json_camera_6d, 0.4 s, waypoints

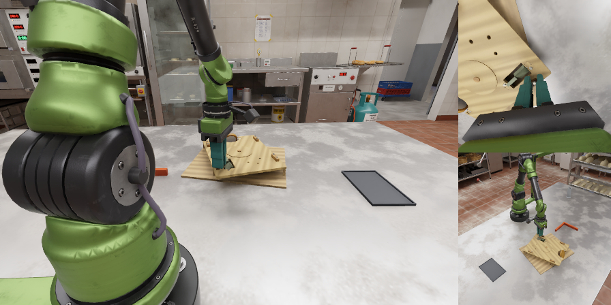R -26 23 551, 1 90 43, -30 41 -86, 12. Camera 314, -1 -90 -43
{"arm": {"position": [-0.026, 0.023, 0.551], "rotation": [0.953, 0.118, -0.278, -0.302, 0.409, -0.861], "gripper": 0.012}}

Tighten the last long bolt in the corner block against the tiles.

{"arm": {"position": [-0.026, 0.021, 0.554], "rotation": [0.950, -0.143, 0.278, 0.312, 0.400, -0.862], "gripper": 0.013}}
